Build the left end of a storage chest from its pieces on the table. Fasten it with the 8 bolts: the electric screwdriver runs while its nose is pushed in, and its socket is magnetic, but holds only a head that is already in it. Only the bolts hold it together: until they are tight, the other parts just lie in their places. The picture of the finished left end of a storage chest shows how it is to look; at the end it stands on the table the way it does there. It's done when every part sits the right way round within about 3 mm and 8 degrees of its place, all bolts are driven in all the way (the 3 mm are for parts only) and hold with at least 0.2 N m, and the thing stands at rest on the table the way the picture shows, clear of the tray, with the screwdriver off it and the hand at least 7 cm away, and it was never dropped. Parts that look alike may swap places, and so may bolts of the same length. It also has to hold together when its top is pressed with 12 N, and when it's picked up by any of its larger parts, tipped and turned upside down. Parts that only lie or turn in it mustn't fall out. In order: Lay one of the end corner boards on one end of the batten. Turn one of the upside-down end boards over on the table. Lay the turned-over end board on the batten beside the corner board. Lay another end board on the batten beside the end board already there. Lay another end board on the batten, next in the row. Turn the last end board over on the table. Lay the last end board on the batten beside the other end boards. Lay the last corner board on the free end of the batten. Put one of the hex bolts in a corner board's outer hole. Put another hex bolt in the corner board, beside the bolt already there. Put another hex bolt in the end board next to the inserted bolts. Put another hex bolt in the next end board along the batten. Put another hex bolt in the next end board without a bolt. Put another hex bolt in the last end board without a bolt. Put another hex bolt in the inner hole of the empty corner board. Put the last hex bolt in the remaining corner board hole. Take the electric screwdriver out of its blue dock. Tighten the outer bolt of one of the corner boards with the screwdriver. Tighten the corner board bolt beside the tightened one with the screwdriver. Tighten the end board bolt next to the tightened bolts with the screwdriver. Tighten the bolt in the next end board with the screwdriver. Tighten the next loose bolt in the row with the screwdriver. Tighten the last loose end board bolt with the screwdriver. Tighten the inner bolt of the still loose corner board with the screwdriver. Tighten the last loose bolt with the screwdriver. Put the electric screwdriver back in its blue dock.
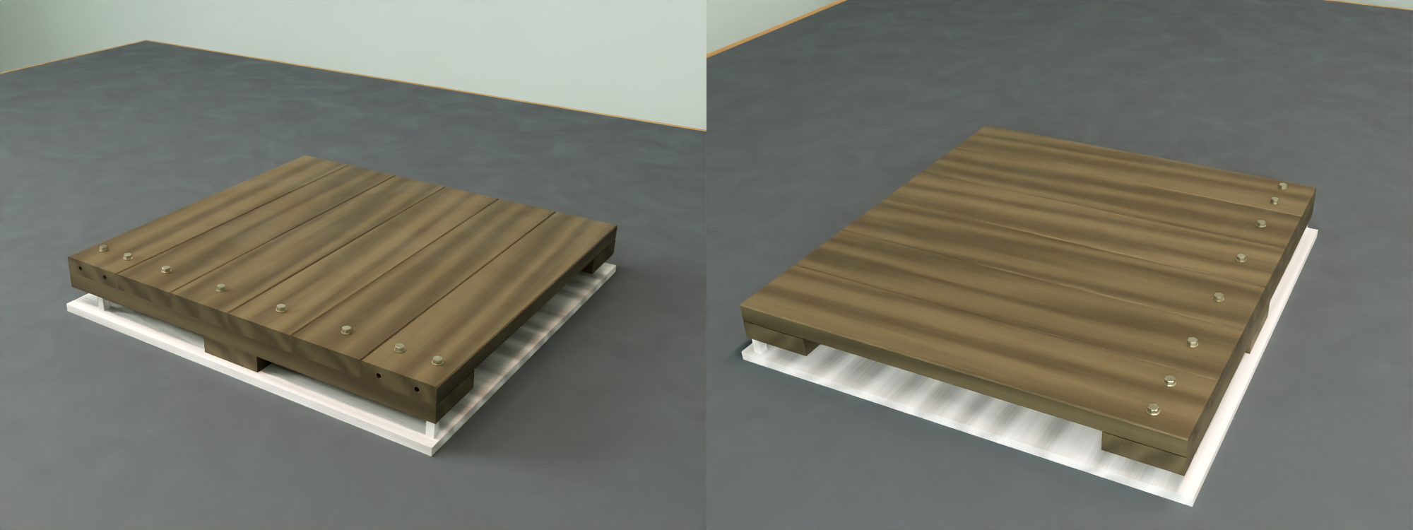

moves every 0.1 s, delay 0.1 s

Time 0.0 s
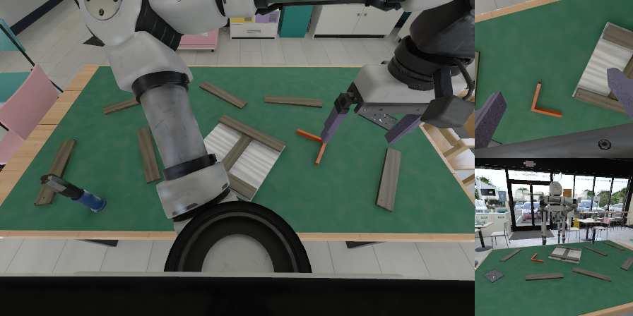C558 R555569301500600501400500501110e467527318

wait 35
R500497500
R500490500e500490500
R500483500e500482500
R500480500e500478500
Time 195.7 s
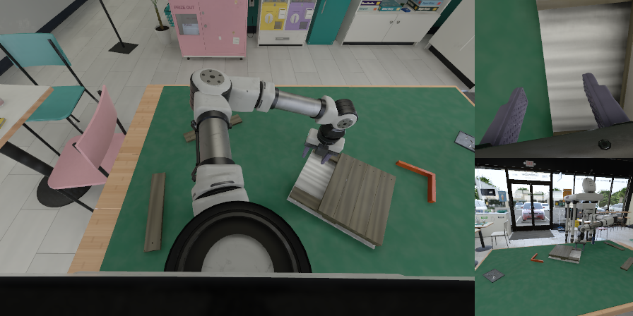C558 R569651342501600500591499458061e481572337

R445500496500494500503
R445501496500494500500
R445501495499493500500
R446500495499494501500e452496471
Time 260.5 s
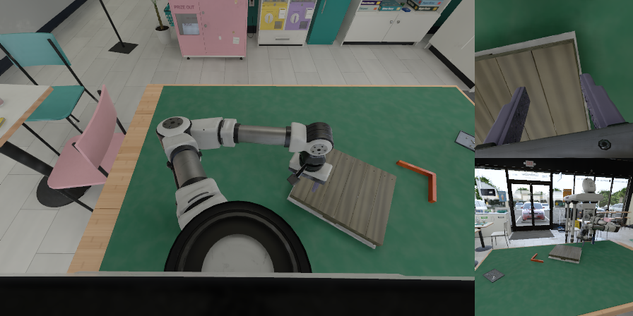C558 R557648313514599491418517554056e459598327

R500497500
hold
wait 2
B500499500
B500497500
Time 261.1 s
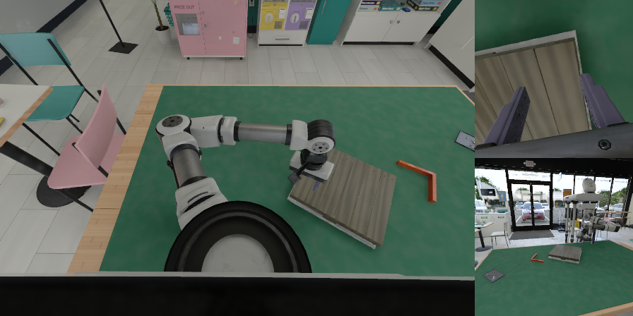C558 R557647313514599491418517554056e460597327

B500494500
B500490500
B500486500
B500482500
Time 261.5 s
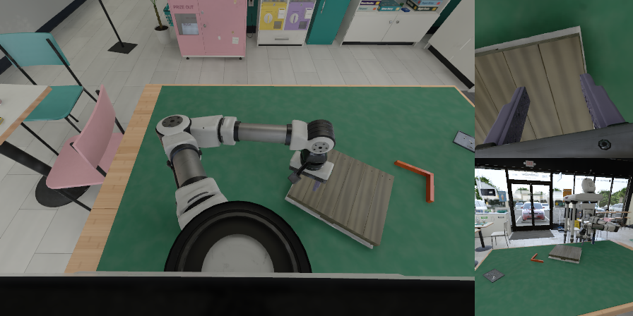C558 R557647313514599491418517554056e459597327

B500479500
B500476500
B500473500
B500469500
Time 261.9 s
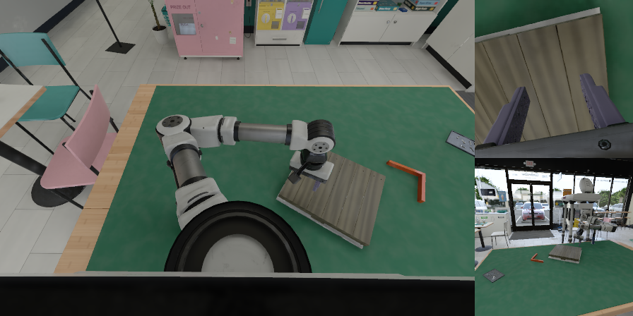C558 R557647313514599491418517554056e458597327

B500467500
B500464500
B500462500
B500460500
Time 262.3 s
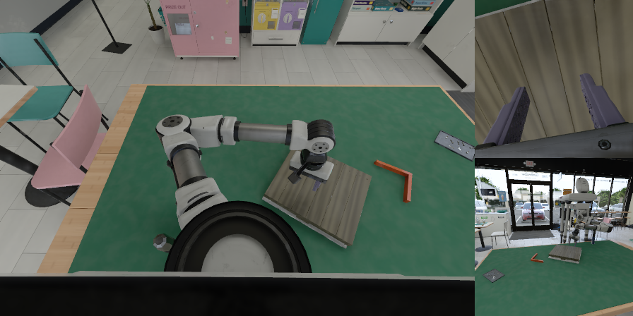C558 R557647313514599491418517554056e458597327

B500458500
B500456501
B500455501
B500454500
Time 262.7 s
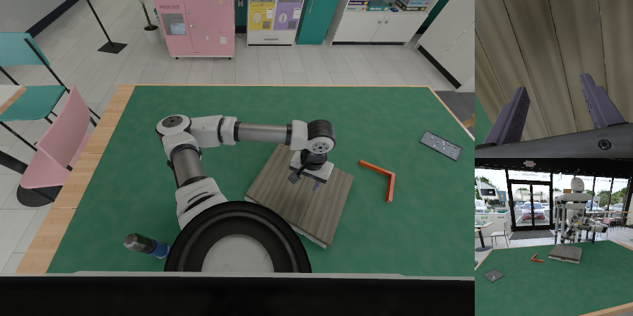C558 R557647313514599491418517554056e457597327

B500453500
B500452500
B500452500
B500452500
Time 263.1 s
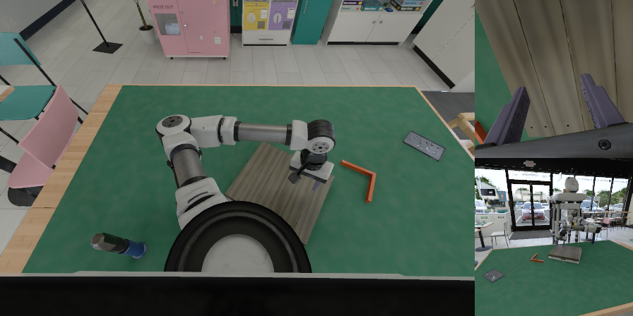C558 R557647313514599491418517554056e457597327

B500452500
B500452500
B500453500
B500454500
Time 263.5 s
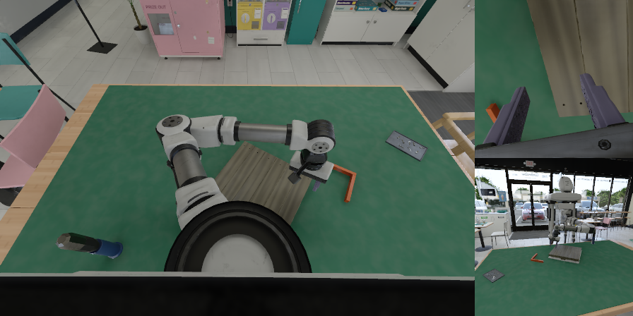C558 R557647313514599491418517554056e457597327

B500456500
B500457500
B500459500
B500461500
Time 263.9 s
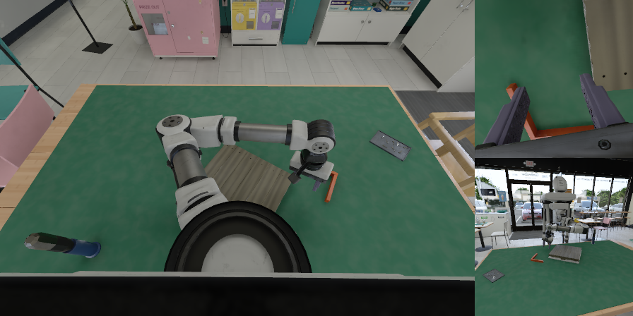C558 R557647313514599491418517554056e457597327

B500464501
B500466501
B500469500
B500472500
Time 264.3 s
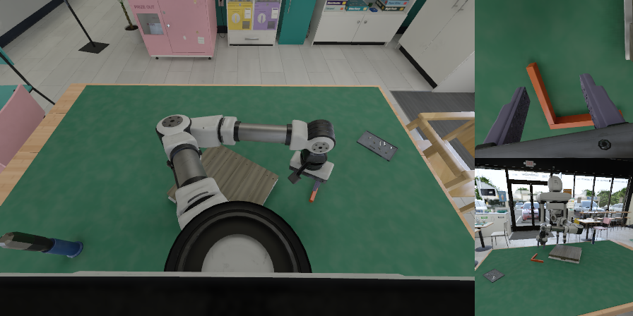C558 R557647313514599491418517554056e458597327

B500475500
B500478500
B500481500
B500485500
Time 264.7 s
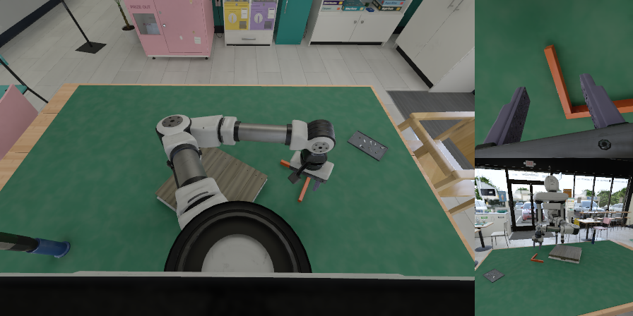C558 R557647313514599491418517554056e459597327

B500488500
B500492500
hold
hold
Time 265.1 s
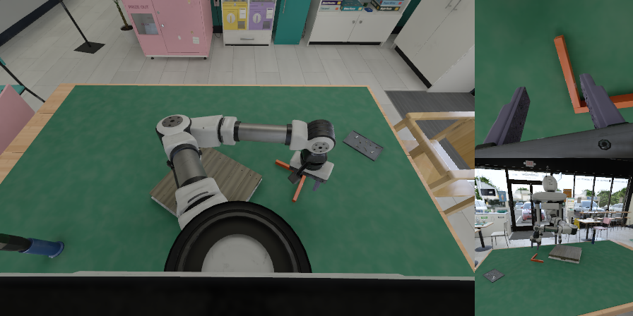C558 R557647313514599491418517554056e459597327

hold
hold
hold
hold
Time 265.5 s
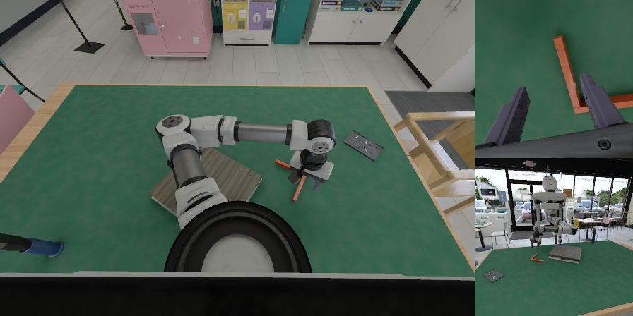C558 R557647313514599491418517554056e460597327

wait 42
R502500501500499500500
R505500503499497501500
R512500506497493502500
R519501510495489504500
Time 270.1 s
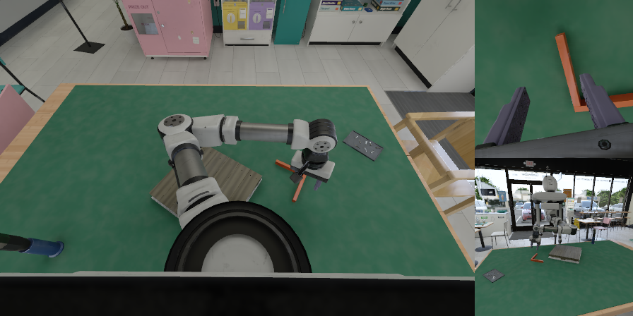C558 R559647314513599491416516552056e461597328

R528501515494484505496
R536501519492479505500
R542501522490476505489
R544501524488475504500
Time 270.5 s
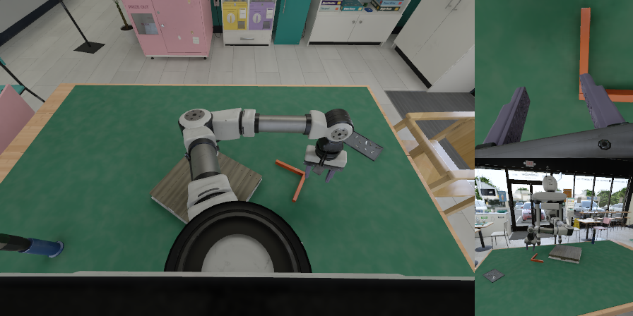C558 R571647320510598483405514528049e473597333

R545502524488474503493
R545502525488474502500e539509503
R546502525488474501493
R545502526487474500500
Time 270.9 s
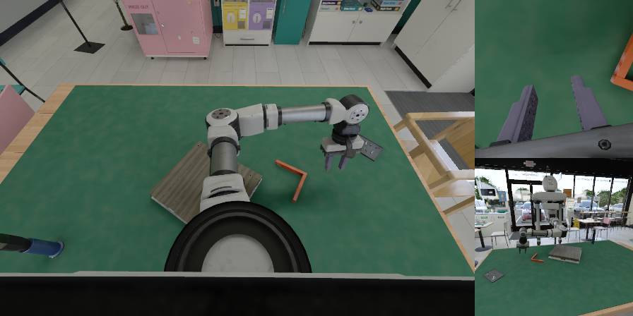C558 R589648330513595471401511490031e490599336

R545502526487474498494
R545502525488473497500
R546502525489473496493
R547501525489473495500
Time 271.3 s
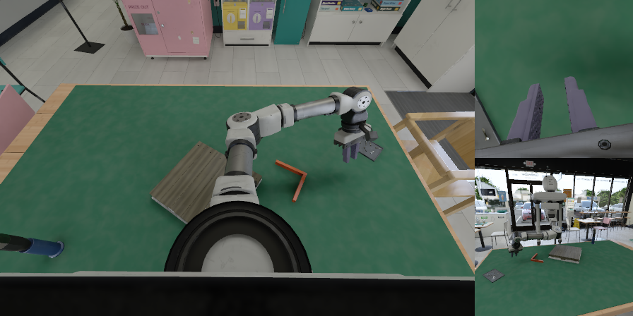C558 R608648340528588461412507454018e504602335

R546501525489474493495
R546501525490474492500
R545502526491473491500
R545501525492473490500
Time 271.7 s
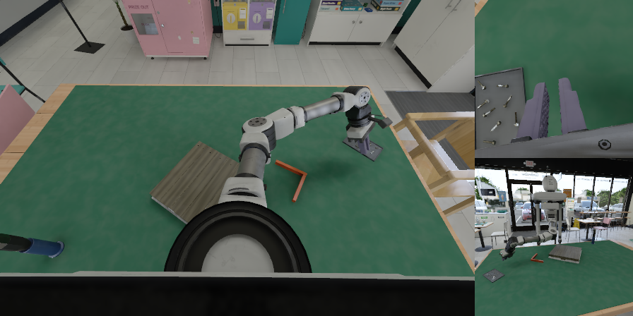C558 R627649350549579462435504424013e515605333

R545501525493473489500
R545501525494473489500
R542503523495475489500
R536503520496479490500
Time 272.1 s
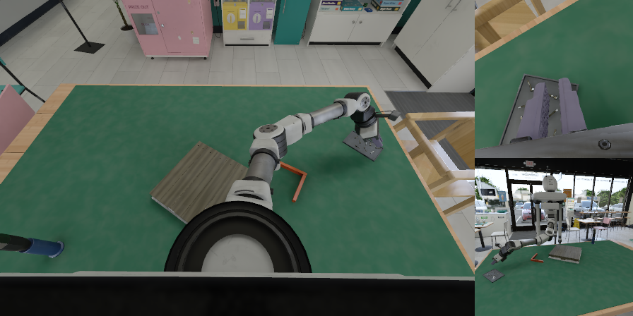C558 R645649360570567476467501406013e524608330

R527507516498484492500
R518514512499488494500
R510522507500493496500
R504526503
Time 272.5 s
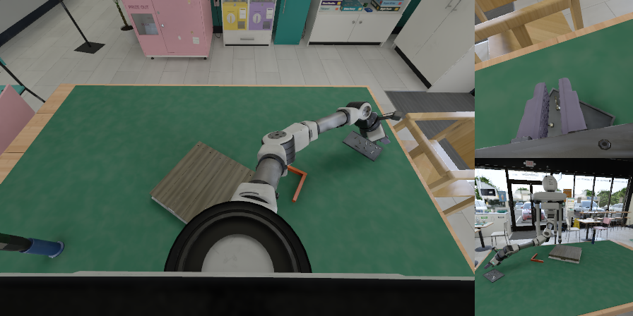C558 R655654366580559489487499401013e530611326

R502524501501499499500
R500519501
R500512500
hold
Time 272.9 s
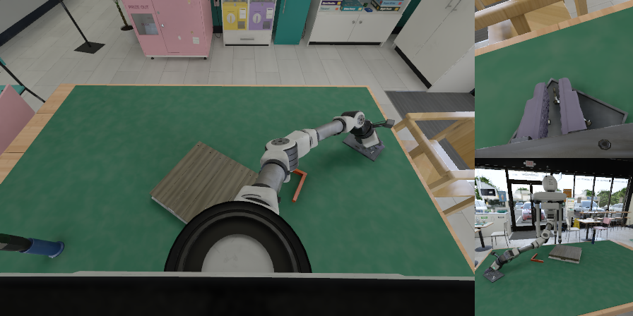C558 R656662367581558491489500401013e532615323

R500501500
hold
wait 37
R500501500500499500500
R501502501500498500500
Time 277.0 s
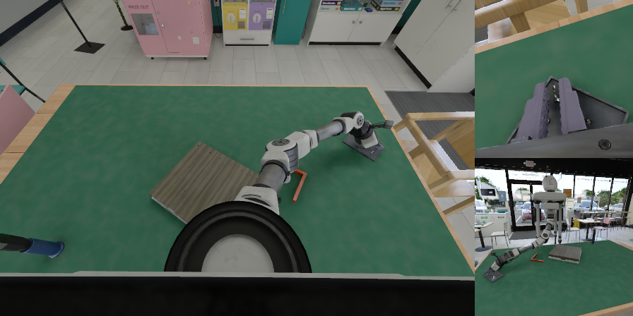C558 R656663366581558491489500401013e533616323

R502503501500497500500
R502503501
R500504501
R500504501
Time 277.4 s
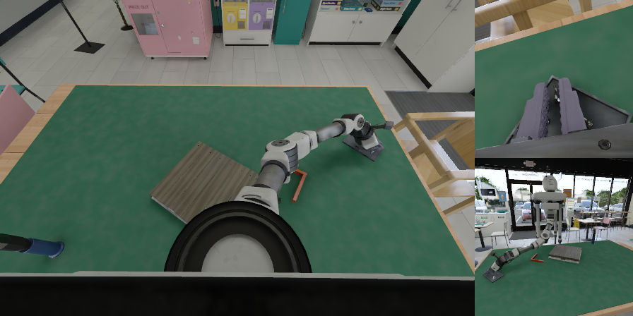C558 R656664367581558493492500400013e533616323

R500504500
R500503500
R499503500
R500502500
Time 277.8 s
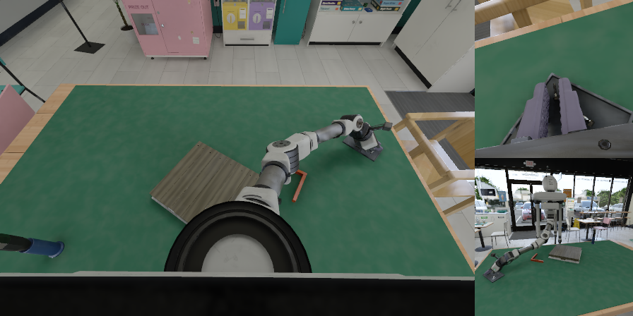C558 R656666367581558493492500400013e533617322

R500502500
hold
R500501500
R500502500
R500503500
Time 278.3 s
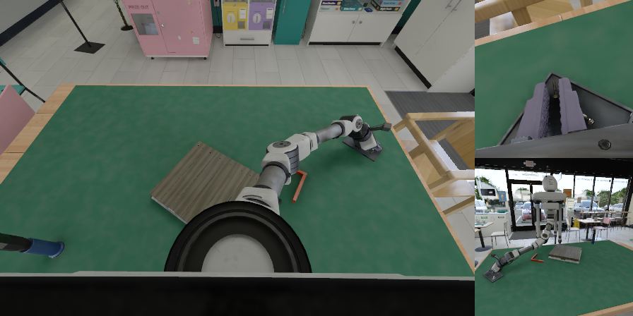C558 R656666367581558494492500400013e534617322

hold
R500500500
hold
hold
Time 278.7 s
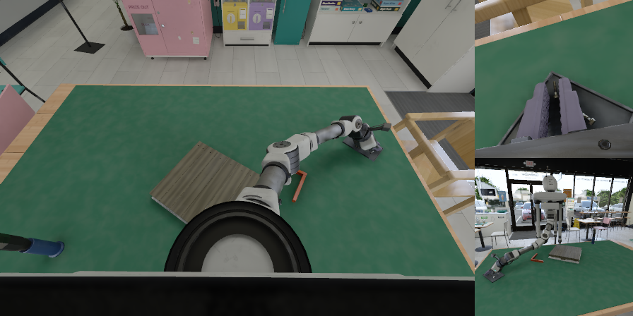C558 R656666367582558493492500400013e534617322

hold
hold
hold
R500500499500500500487
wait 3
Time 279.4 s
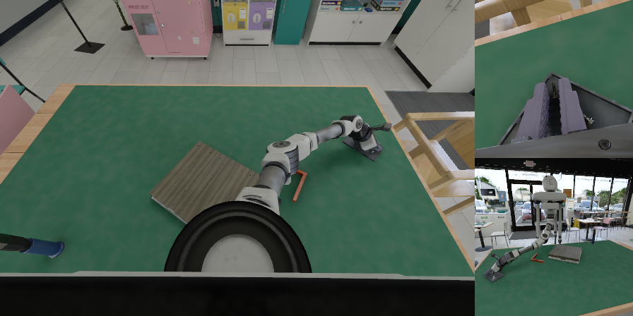C558 R656666367581558493492500400013e533617322

hold
hold
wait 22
R500496500
R500489500
